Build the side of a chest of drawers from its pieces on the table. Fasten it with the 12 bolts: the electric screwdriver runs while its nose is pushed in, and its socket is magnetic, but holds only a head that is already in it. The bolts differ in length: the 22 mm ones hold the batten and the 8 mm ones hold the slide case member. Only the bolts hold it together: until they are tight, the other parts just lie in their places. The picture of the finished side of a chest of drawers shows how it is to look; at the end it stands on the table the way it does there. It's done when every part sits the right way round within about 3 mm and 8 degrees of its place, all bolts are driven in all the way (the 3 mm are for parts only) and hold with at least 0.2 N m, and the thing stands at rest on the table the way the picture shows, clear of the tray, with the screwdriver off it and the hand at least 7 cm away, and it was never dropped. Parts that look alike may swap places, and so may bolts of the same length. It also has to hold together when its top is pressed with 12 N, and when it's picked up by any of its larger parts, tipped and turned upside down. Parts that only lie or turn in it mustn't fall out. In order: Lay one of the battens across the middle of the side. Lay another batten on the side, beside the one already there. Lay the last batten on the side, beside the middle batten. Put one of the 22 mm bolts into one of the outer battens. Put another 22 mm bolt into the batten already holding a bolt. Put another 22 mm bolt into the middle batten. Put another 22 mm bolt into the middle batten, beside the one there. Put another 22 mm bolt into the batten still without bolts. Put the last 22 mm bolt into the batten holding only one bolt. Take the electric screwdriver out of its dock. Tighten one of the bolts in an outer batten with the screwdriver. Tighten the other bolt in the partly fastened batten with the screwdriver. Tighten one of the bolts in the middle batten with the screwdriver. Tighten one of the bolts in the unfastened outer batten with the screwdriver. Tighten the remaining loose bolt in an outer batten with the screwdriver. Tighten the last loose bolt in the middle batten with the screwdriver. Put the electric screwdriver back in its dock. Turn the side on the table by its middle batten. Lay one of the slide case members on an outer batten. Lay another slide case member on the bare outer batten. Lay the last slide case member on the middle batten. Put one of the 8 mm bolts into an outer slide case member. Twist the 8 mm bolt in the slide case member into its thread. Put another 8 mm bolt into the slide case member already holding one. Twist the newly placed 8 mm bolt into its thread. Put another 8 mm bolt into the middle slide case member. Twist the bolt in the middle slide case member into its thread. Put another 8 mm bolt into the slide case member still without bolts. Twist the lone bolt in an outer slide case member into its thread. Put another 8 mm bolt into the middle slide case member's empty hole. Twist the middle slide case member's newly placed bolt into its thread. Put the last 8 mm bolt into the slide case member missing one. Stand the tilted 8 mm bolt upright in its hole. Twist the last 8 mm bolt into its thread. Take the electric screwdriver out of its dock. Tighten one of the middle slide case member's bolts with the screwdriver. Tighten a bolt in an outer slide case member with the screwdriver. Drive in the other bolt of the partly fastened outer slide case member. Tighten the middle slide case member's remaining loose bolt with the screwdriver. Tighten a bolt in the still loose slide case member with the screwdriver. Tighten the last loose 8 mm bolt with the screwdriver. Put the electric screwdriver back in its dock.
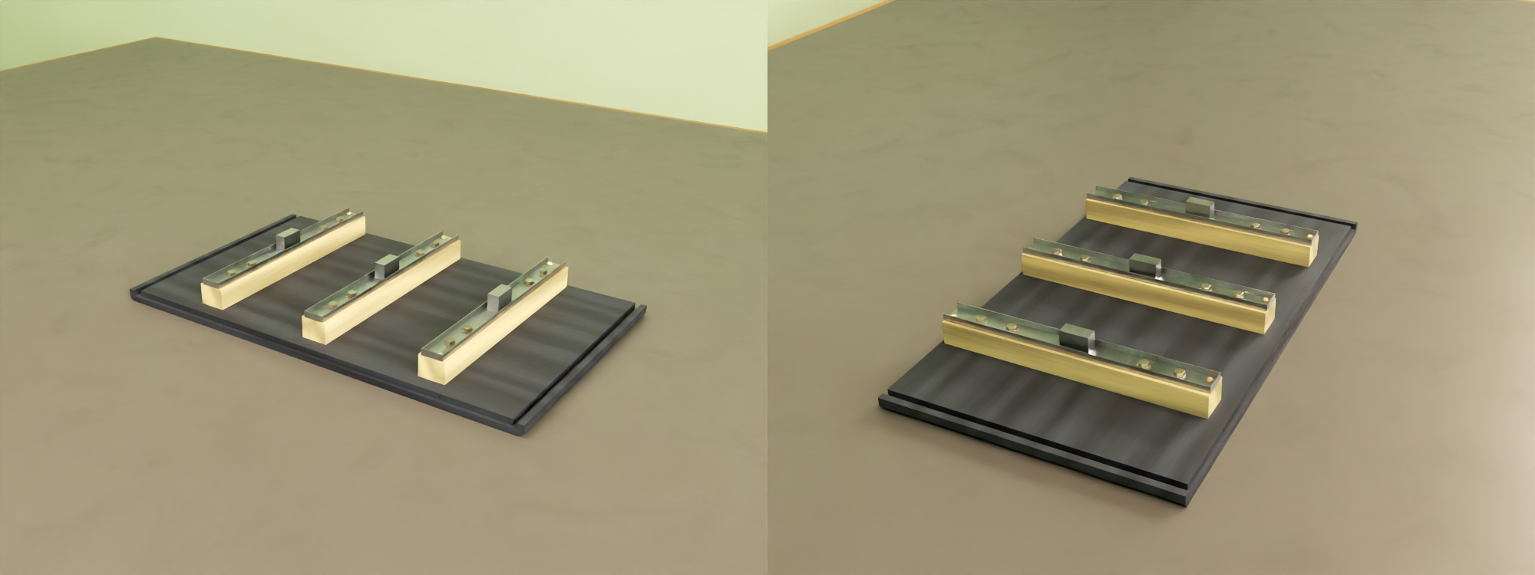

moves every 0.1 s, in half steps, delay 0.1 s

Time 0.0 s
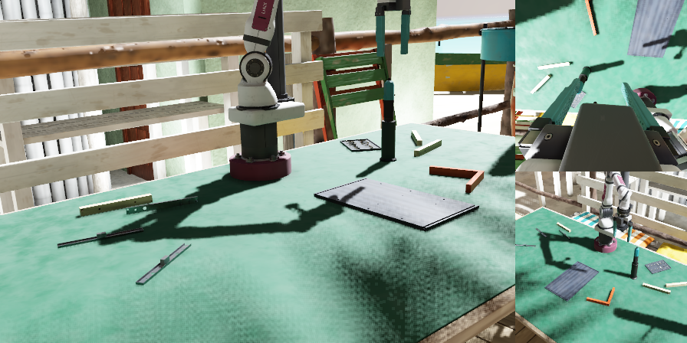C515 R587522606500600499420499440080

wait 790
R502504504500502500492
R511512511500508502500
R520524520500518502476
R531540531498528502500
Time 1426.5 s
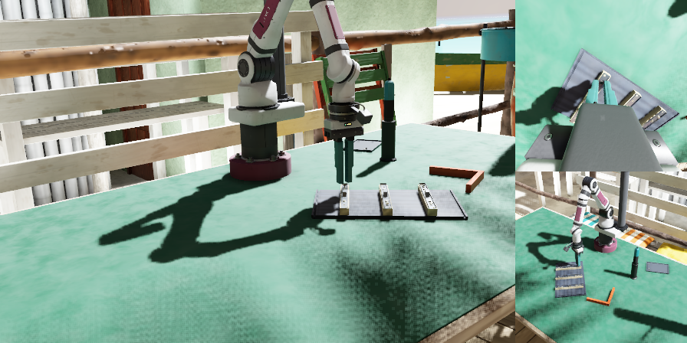C515 R547589550500600500595500533010

hold
hold
R500502500
R500504498
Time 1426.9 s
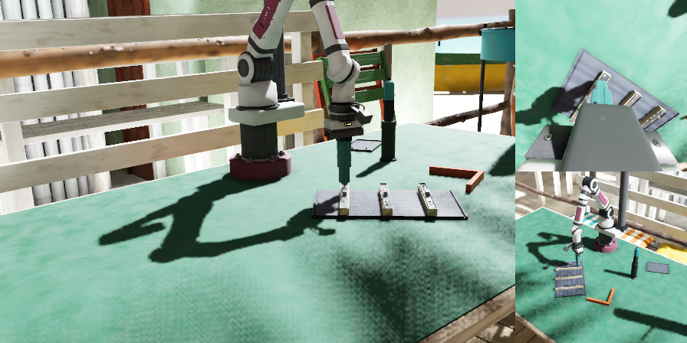C515 R547589550500600500595500533000

R502506498
R502506500
R500506500
hold
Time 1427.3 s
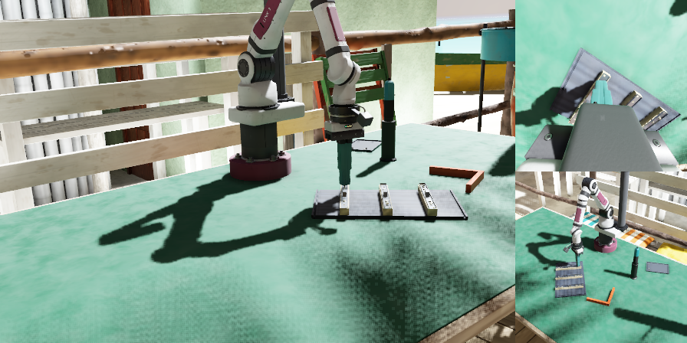C515 R547591550500600500595500532000

hold
hold
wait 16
R500504498500506500500
R500502498500544500500
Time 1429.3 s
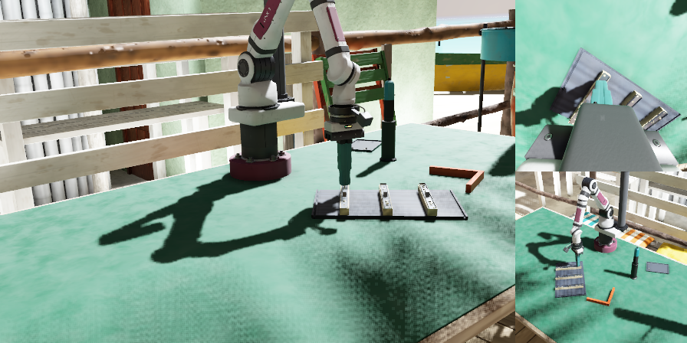C515 R547591550500600500595500533000

R500502500500586500500
R500502502500606500500
R500502502502610500500
R498502502502610500500
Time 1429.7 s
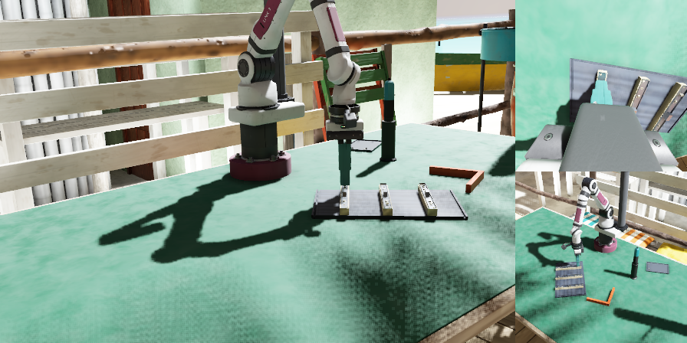C515 R547591549500600500598500481000

R498502500502610500500
R500502500500610500500
R500502502500610500500
R500502502500610500500
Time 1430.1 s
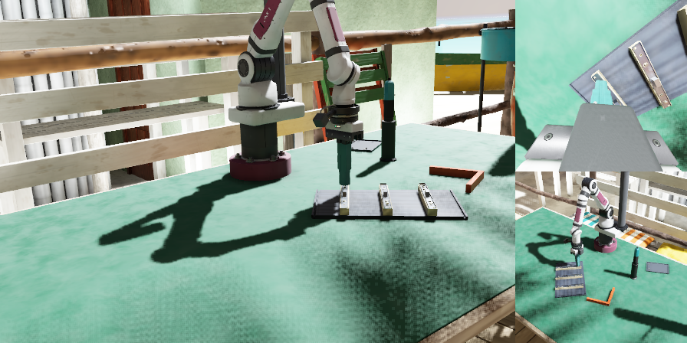C515 R547591550500600500563500422000

R498502500502610500500
R498504500502610500500
R500504500502610500500
R502504500500610500500
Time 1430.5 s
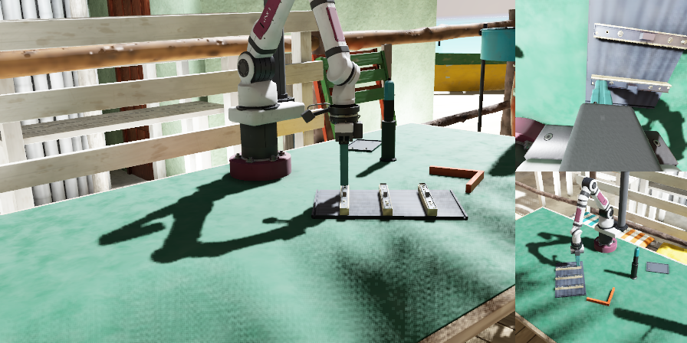C515 R547591550500600500476500403000

R502504500500610500500
R500504500500610500500
R500504500500608498500
R500504502500608498500
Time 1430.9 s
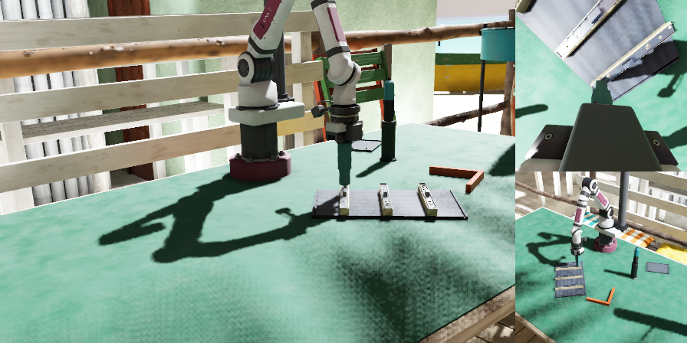C515 R547591550500600500419499442000

R502504500502610500500
R502504500502610500500
R502504500500610500500
R500504500500610498500
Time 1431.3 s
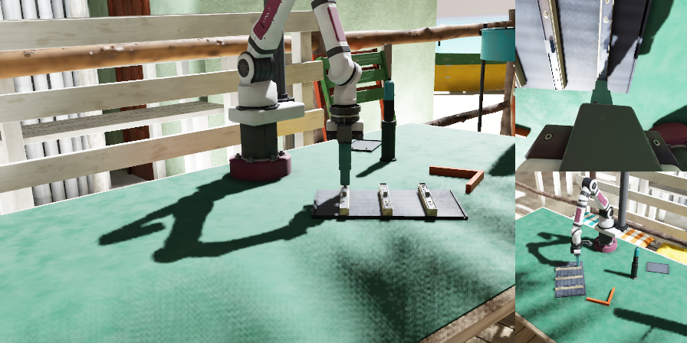C515 R547591550499600500404499528000

R500504500500610498500
R500504500500610500500
R500504500502610500500
R500504498500610498500
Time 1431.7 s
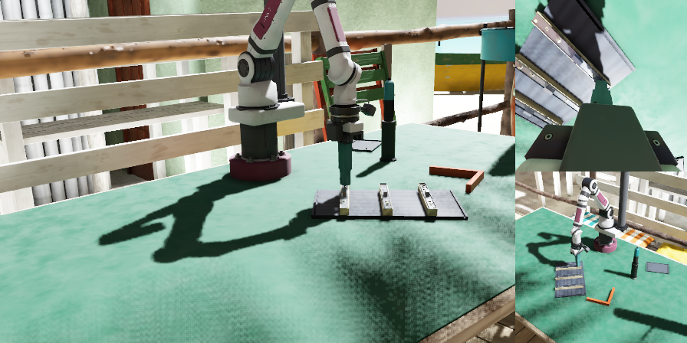C515 R548591550500600500446500584000

R500504498500610498500
R500504500500610500500
R500504500500602500500
R500504500500564500500
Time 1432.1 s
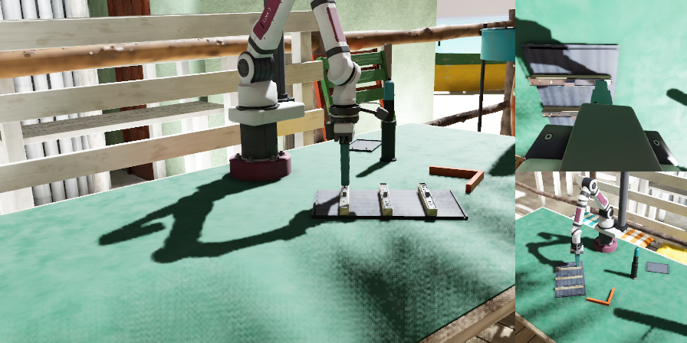C515 R547591549500600500533500594000

R500504500500524500500
hold
hold
hold
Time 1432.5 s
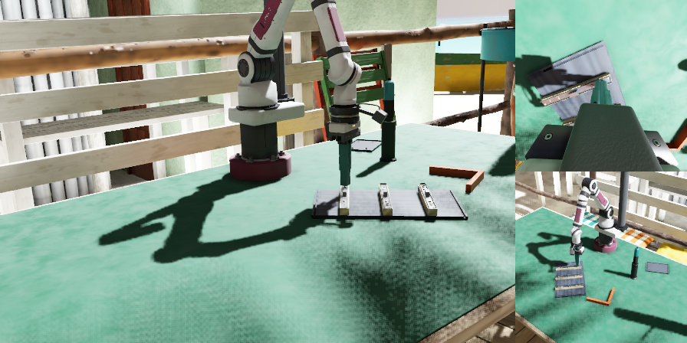C515 R547591549500600500559500581000

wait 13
R500500500
R500498500
R500496502
R498496502500492500500
